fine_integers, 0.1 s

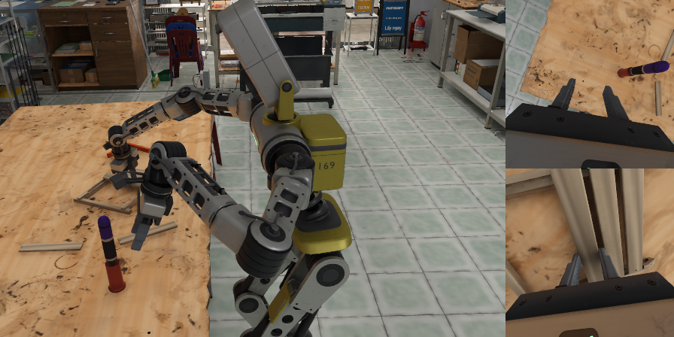R 541 -437 796, -7 -20 -98, -49 -85 20, 33. L 418 289 1048, 42 4 -91, 9 -100 0, 52. Base. Camera 256 1161 1664, -10 -88 -47, -99 13 -2
54076,-43674,79576,28349,-7559,-218,3295,41806,28925,104775,-30439,-1412,-6760,5193,0,0,0

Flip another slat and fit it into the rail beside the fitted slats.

53928,-43537,79377,28394,-7543,-505,2299,41796,28943,104774,-30441,-1416,-6761,5193,-2,-3,-4
